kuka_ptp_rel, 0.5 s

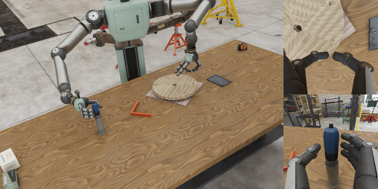R joints 45 57 -71 69 13 37 161, 722 -328 925, 73 69 -5, 69 -73 0, 46, tips 0 -33 145, 23 32 147, 0 31 147, -23 31 147. L joints 108 60 -119 114 -74 3 52, 463 331 893, 0 0 -100, 0 100 0, 7, tips 0 13 129, 23 -102 129, 0 -11 131, -23 -103 129. Torso joints 718. Base. Camera 2037 -236 1801, -84 11 -53, 20 97 -11

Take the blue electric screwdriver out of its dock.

R: PTP_REL {A1 -1.28, A2 -0.60, A3 2.97, A4 -0.61, A5 -2.50, A6 0.60, A7 -2.23}
R: GRIP(45.7)
L: GRIP(6.5)
